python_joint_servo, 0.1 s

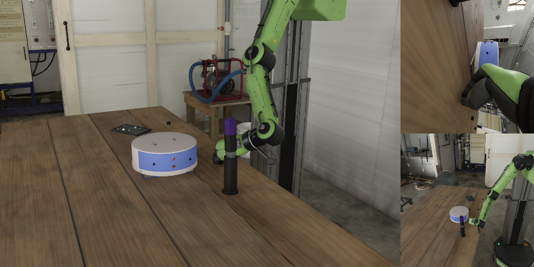R joints -4 34 47 -96 78, 85 -528 14, -73 26 -63, -35 -94 2, 5, tips 15 32 124, 16 60 125, 7 45 62, -10 43 56. Torso joints 838. Base. Camera 1013 -1339 508, -75 59 -31, 62 79 -1
arm.servo_j([-0.063, 0.586, 0.816, -1.680, 1.355])
arm.gripper.move(0.005)
arm.move_thumb(0.015, 0.032, 0.124)
arm.move_index(0.016, 0.060, 0.125)
arm.move_middle(0.007, 0.045, 0.062)
arm.move_ring(-0.010, 0.043, 0.056)
torso.move(0.838)
base.move(0.000, 0.000, 0.000)

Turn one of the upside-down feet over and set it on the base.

arm.servo_j([-0.175, 0.593, 1.003, -1.701, 1.461])
arm.gripper.move(0.000)
arm.move_thumb(0.017, 0.042, 0.121)
arm.move_index(0.018, 0.050, 0.122)
arm.move_middle(0.007, 0.044, 0.063)
arm.move_ring(-0.010, 0.042, 0.056)
base.move(0.000, 0.000, 0.001)
